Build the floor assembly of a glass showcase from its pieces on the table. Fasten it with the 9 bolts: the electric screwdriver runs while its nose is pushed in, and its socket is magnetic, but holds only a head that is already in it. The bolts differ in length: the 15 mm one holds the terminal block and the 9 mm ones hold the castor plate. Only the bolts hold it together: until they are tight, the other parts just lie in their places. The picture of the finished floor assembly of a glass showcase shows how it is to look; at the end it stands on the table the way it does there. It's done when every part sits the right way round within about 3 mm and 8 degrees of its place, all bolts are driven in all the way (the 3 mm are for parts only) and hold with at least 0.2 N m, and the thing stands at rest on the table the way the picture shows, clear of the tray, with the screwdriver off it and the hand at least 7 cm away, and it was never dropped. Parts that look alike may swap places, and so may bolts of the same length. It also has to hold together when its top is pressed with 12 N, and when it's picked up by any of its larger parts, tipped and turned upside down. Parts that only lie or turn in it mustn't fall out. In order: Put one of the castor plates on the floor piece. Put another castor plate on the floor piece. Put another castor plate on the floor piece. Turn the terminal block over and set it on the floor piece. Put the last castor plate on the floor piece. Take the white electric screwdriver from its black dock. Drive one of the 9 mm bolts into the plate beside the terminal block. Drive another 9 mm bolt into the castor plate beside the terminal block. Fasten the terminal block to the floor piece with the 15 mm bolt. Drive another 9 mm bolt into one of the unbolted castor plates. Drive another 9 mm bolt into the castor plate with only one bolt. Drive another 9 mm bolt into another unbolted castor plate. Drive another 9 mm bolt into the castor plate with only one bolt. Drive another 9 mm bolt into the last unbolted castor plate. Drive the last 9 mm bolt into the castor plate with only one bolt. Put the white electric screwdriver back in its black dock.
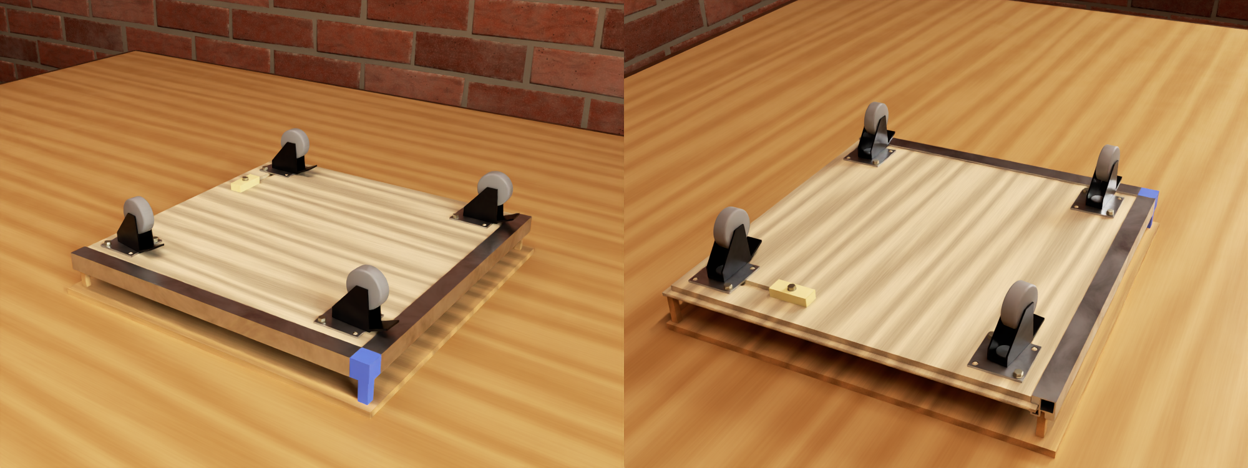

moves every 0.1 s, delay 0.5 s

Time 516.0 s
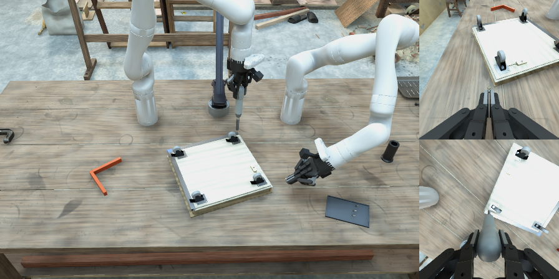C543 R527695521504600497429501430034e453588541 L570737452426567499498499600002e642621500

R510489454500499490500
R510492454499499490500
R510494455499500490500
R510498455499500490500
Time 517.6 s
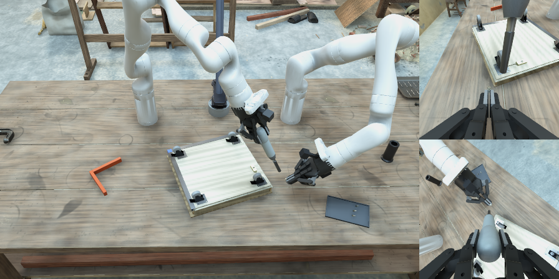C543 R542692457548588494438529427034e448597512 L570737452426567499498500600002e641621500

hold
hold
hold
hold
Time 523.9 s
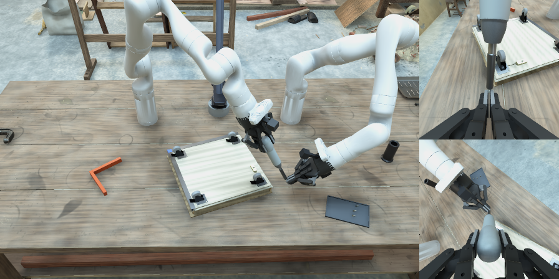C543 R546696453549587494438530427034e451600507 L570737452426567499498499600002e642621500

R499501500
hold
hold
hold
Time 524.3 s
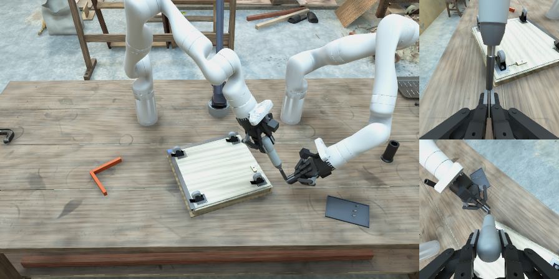C543 R546696453549587494438530427034e451601507 L570736452426567499498500600002e641621500

hold
hold
hold
hold
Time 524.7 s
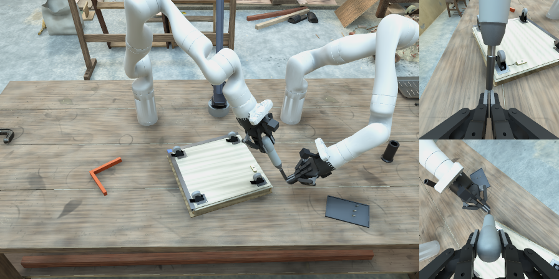C543 R546696453550587494439530427034e451601507 L570737452426567499498500600002e642621500

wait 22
L500500500500500500514
L500500500500500500506
hold
hold
R500497499 L501500500
R499496499 L503498500
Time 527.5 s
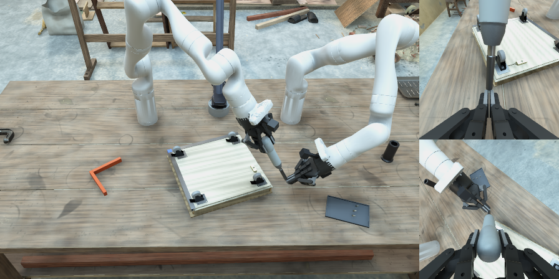C543 R546696453550587494438530427034e451601507 L570737452426567499498500600002e641621500

R497494500 L508495500
R494491500500500500500 L514491499500500499500
R489489499500500502500 L520488498501500496500
R482486497500500504500 L524485496501500492500
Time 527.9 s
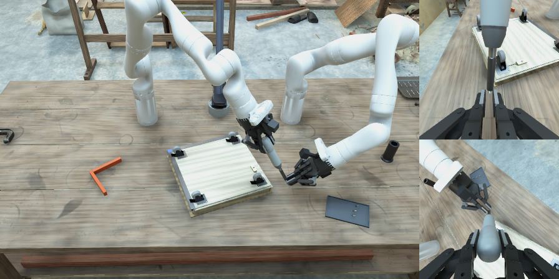C543 R546697453549587494438530427034e451601507 L570737452426567499498500600012e641621500

R474485496500501506500 L528484494502499488500
R468486495501501507500 L530485491503499484500
R464489495501501509500 L533488490503499481497
R461491493501501510500 L533491489503499480500
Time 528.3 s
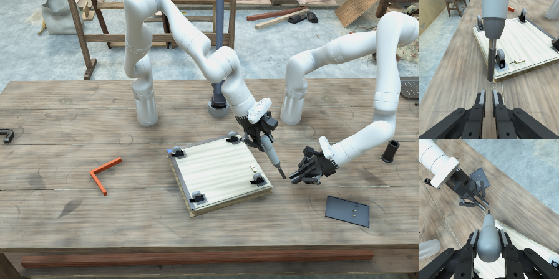C543 R545694453549587494438530427034e450600508 L574734452427568499498499600012e642619502

R461494494501501510500 L534495489503498480500
R462498494501501510500 L533500489502498480500
R463502495500500510500 L534505488502498480500
R463505494500500510500 L534510489502498479500
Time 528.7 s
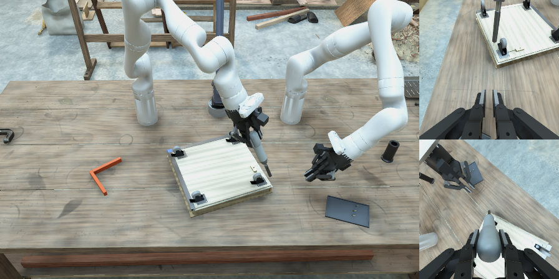C543 R533689452540591495435524428034e448598511 L586728449440580500496497600012e634611506

R462508494501501510500 L534514489502498479500
R462512494501501510500 L533518489502498479500
R465515495501501509500 L534523489502498479500
R471517495501501508500 L534528489501498479500
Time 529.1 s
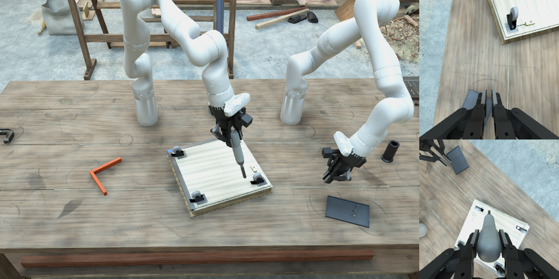C543 R517687449527596496431516429034e447597512 L600726444465594501492496600008e622605507

R479518495501500506500 L533530490500498480500
R488518496500500504500 L528529491500498483500e472518475
R494515497 L521527493500499487500
R498510498500500501500 L513521496500500491500
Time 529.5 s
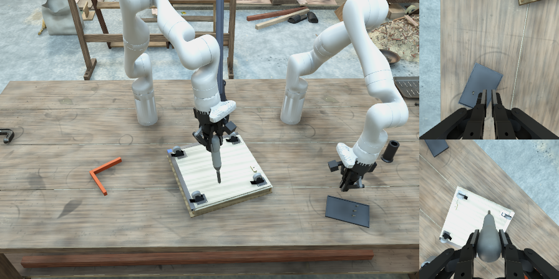C543 R501692447513599496429506430034e446597512 L615732440492600503488496599008e612606501

R500505499 L507514498500500495500
L502508499500500497500
L501505500
hold
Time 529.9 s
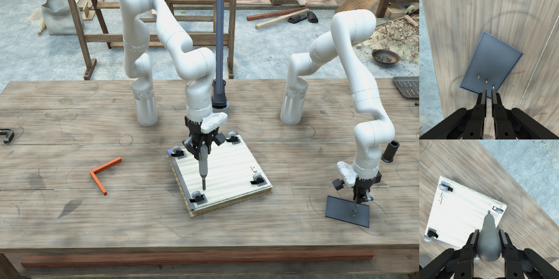C543 R493699445505600497428502430034e446598510 L627743436517599504484499599008e602612491

hold
hold
hold
hold
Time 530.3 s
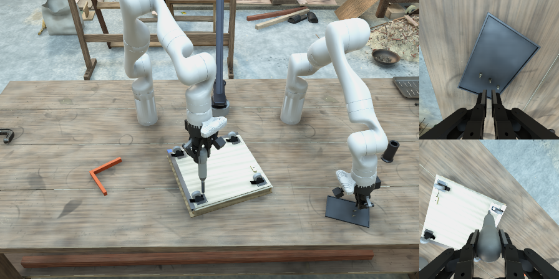C543 R493702445505600497428501430034e447599509 L630749435523597504483500599008e598617487

hold
hold
hold
hold
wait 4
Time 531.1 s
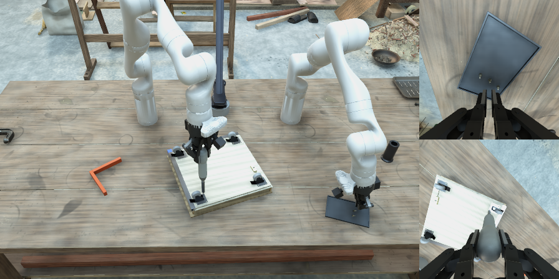C543 R493702445505600497428501430034e447599509 L630749435523597504484500599008e598617486

hold
hold
hold
hold
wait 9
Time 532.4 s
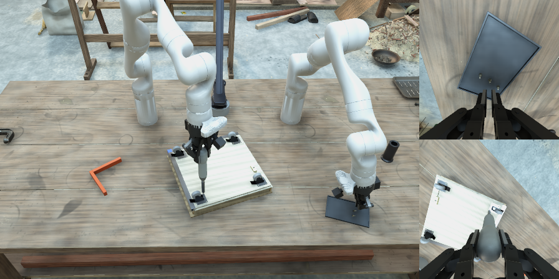C543 R493702445505600497428501430034e447599509 L630749435523597504484500599008e598617486

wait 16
R499501498 L500501500
R499502498 L500504500
R499503498500500501500 L500507500
L500509501
R501501500 L500509500
L500509500
R501500501 L500507500
L500505500
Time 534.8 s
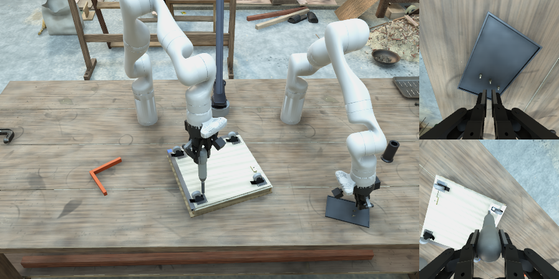C543 R493702445505600497428501430034e447599508 L630749435523597504484500599008e598617486

L500504500
R499501501 L500503500
R498501500
hold
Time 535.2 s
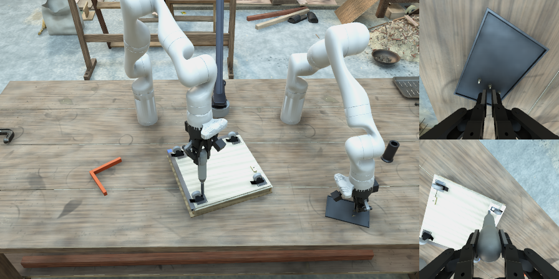C543 R493703444504600497428501430034e447599508 L630753435523597504484500599008e598619484

R499501498
R501501498
R502501499
hold
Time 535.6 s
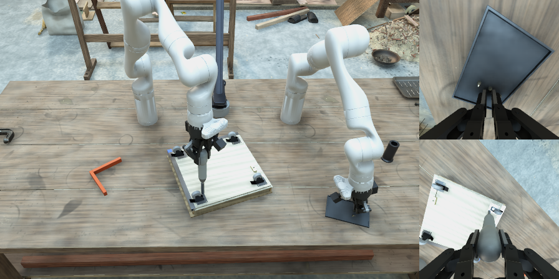C543 R493703445504600497428500430034e447599508 L630755435523597504484500599008e598620484

R501501501
R499502501
hold
R500503500
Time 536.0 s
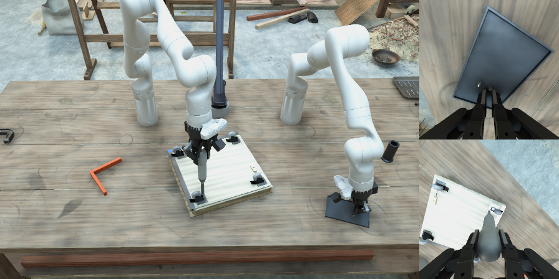C543 R493703444504600498428501430034e447600508 L630755435523597504484500599008e598620484

hold
hold
hold
hold
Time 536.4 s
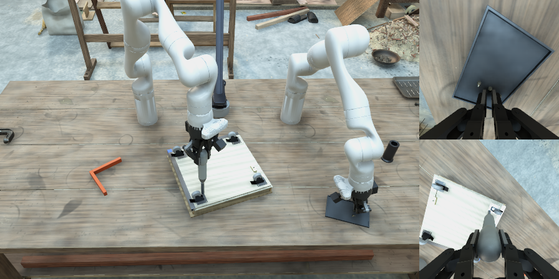C543 R493703444504600497428500430034e448599508 L630755435523597504484500599008e598620484

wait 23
R499500500
R498498500
R499498500
R501498500
hold
R501499500
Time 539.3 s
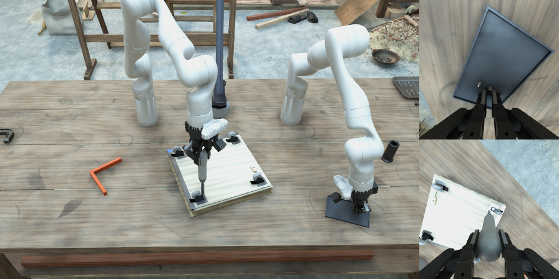C543 R493703444504600497428501430034e448599508 L630755435523597504484500599008e598620484

R500500500
R500500500
R501500500
R502500501
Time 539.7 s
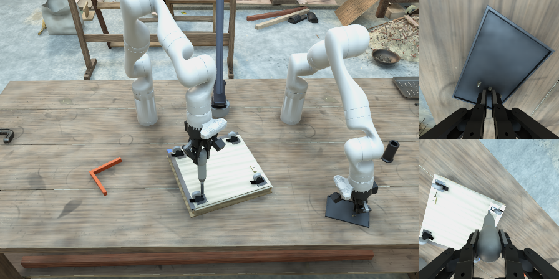C543 R493703444504600497428501430034e447599508 L630755435523597504484500599008e598620484

R501500502
R499500502
R497500501
R497500499
R498500497
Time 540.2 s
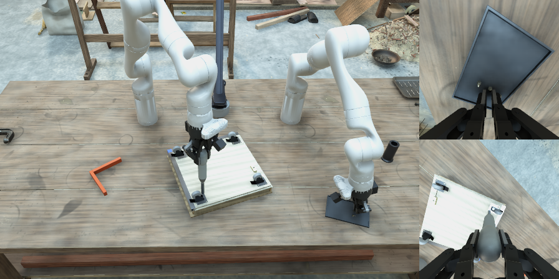C543 R493703444504600497428501430034e447599508 L630755435523597504484500599008e598620484

R500500496
R502500497
R503500499
R503501501
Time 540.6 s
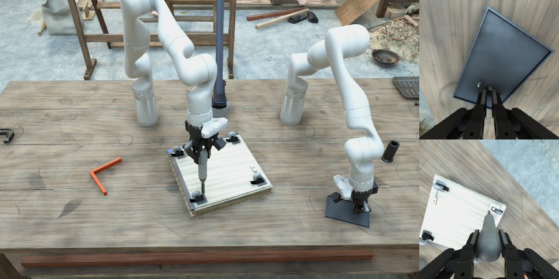C543 R493703445504600496428501430034e447599509 L630755435523597504484500599008e598620484

R500501502
hold
R499502501
hold
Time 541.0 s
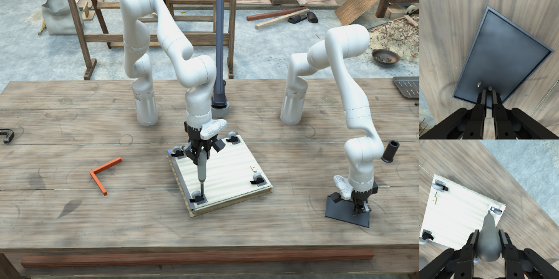C543 R493703444504600498428501430034e447600508 L630755435523597504484500599008e598620484

hold
hold
hold
hold
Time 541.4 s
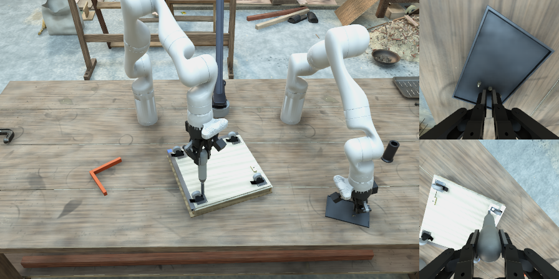C543 R493703444504600497428500430034e448599508 L630755435523597504484500599008e598620484

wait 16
R500502500
R499500500
R499498499
R499498500
R501497501
R502498501
R501499500
hold
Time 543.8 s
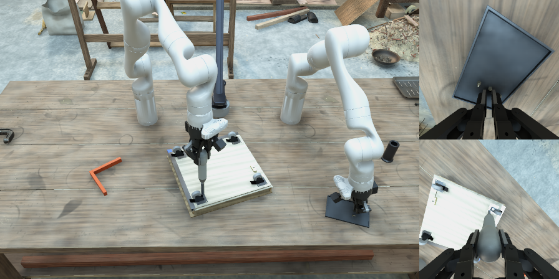C543 R493703444504600497428500430034e447599508 L630755435523597504484500599008e598620484

R499501500
R499500499
R498500499
R499500498
